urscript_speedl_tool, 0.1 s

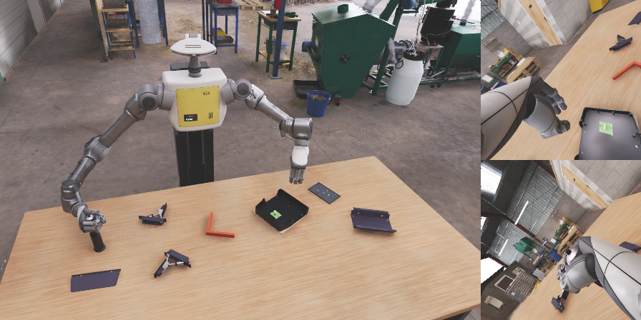R -504 961 887, 100 -1 -6, -6 -1 -100, 0, tips 22 61 119, 22 41 81, 5 41 82, -11 38 77. L 268 875 1091, 0 100 0, 15 0 99, 22, tips 15 -32 134, 25 -70 135, 7 -70 135, -12 -70 132. Base. Camera 1892, 2 58 81, 100 -4 0

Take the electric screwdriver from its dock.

speedl(in_tool([0.000, 0.000, 0.000, 0.00, 0.00, 0.00]), a=5) # right
rq_move(255) # right
set_thumb([0.000, 0.000, 0.000]) # right
set_index([-0.009, -0.003, -0.034]) # right
set_middle([0.000, 0.001, -0.012]) # right
set_ring([0.003, 0.010, -0.016]) # right
speedl(in_tool([0.000, 0.000, 0.000, 0.00, 0.00, 0.00]), a=5) # left
rq_move(202) # left
set_thumb([0.000, 0.000, 0.000]) # left
set_index([0.000, 0.000, 0.000]) # left
set_middle([0.000, 0.000, 0.000]) # left
set_ring([0.000, 0.000, 0.000]) # left
set_base([0.000, 0.000, 0.00])
